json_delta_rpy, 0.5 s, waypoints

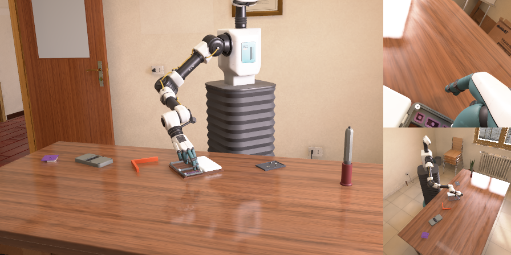R 405 -499 54, 8 16 -98, 100 -2 8, 96, tips 15 -9 124, 23 100 126, 6 104 125, -10 40 66, -22 39 60. Base. Camera 1959 -1144 653, -89 38 -25, 40 92 -4

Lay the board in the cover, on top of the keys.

{"arm": {"position": {"x": -16.2, "y": -32.1, "z": 15.4}, "rotation": {"roll": -1.5, "pitch": 0.7, "yaw": -15.5}, "grip": 0.90, "thumb": {"thumb_x": 0.1, "thumb_y": 4.0, "thumb_z": 1.0}, "index": {"index_x": 0.0, "index_y": 1.0, "index_z": -0.9}, "middle": {"middle_x": 0.0, "middle_y": -6.8, "middle_z": 0.0}, "ring": {"ring_x": -0.1, "ring_y": 0.0, "ring_z": 0.0}, "little": {"little_x": -0.1, "little_y": 0.6, "little_z": -0.5}}}
